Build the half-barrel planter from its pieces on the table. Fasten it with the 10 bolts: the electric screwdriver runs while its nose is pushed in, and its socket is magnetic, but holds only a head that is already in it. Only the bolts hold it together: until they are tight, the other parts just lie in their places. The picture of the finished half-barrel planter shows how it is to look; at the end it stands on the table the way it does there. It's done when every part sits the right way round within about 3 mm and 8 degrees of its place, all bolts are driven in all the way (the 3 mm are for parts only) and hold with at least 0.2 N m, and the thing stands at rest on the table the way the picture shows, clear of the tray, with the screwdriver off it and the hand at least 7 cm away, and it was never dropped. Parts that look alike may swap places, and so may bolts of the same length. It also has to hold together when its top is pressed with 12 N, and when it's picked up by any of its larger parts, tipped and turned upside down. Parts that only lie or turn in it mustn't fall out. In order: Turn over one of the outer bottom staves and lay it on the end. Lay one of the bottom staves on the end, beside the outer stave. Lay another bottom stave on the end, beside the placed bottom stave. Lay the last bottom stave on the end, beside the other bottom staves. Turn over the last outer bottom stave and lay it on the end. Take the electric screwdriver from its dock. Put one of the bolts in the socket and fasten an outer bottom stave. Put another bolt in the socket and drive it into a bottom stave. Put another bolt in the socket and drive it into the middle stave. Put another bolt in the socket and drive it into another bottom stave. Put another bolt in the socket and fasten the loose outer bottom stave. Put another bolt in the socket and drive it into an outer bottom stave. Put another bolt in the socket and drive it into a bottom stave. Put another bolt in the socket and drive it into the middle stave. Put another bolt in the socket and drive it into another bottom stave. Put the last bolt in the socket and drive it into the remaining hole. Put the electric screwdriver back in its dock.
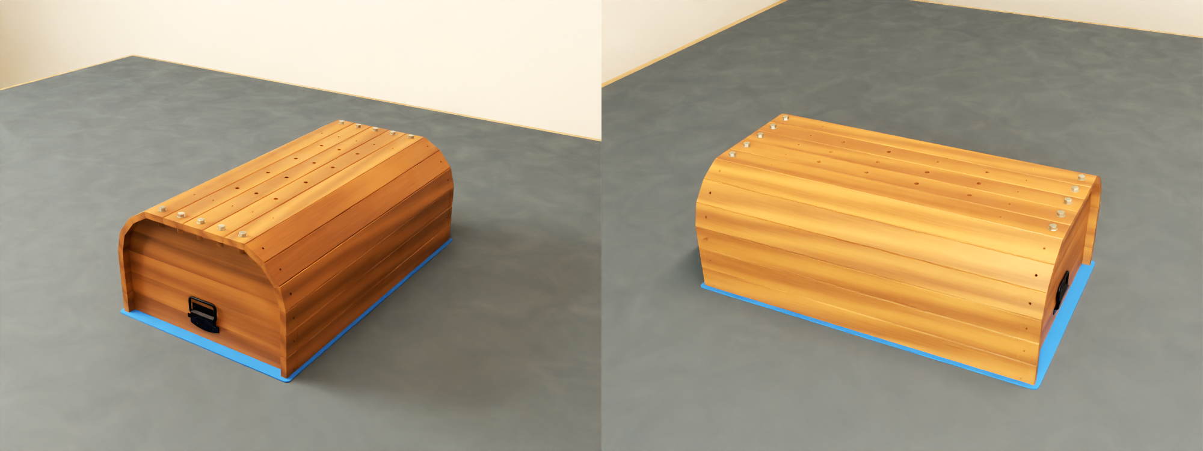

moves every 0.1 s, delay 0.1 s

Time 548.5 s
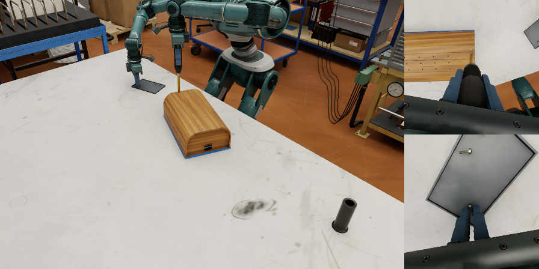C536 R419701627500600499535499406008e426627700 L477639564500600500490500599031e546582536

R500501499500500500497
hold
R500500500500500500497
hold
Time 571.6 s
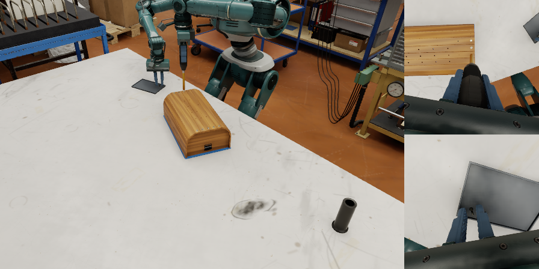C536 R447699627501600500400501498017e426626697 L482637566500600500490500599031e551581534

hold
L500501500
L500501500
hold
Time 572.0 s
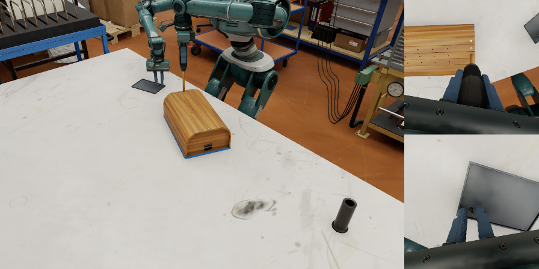C536 R447699627501600500400501498017e426626697 L482638566500600500490500599031e550581534

hold
hold
hold
hold
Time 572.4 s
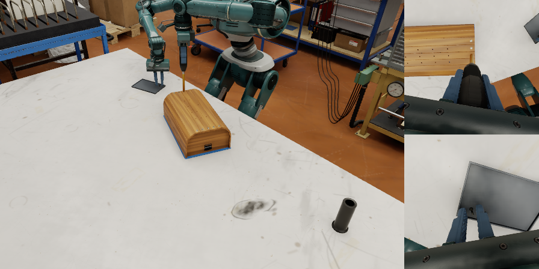C536 R447699627501600500400501498017e426626697 L482638566500600500490500599031e550581534

hold
hold
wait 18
R500500500500500501496
L500501500
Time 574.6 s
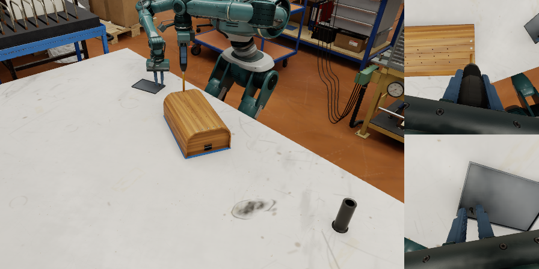C536 R447699627501600500400501498017e426626697 L482638566500600500490500599031e550581534

R500501500500499500497 L499503500
R500502499 L499504500
R500503499500499500500 L500505500
R500504499500499500500 L500505500
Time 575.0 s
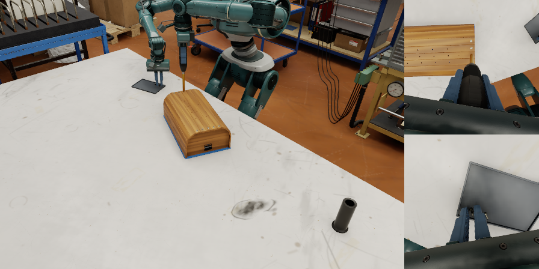C536 R447700627500600500400500497010e426626697 L482639566500600499490501599031e550581534

R500505499
R500504499 L500504500
hold
R499501500
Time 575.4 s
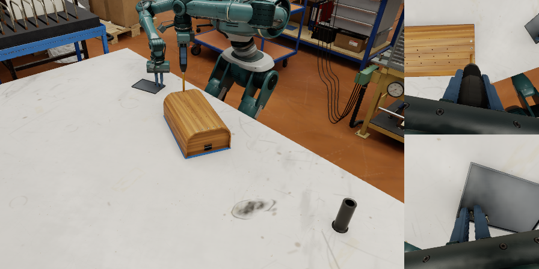C536 R447701627500600500400500496010e426627696 L482639566500600499490501599031e550581534

R499500500500500500497
R500500500500500500505
R500500500500500500505
hold
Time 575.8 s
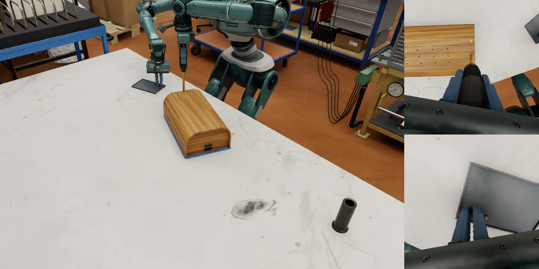C536 R447701627500600500400500496007e426627697 L482639566500600499490501599031e550581534

hold
hold
hold
hold
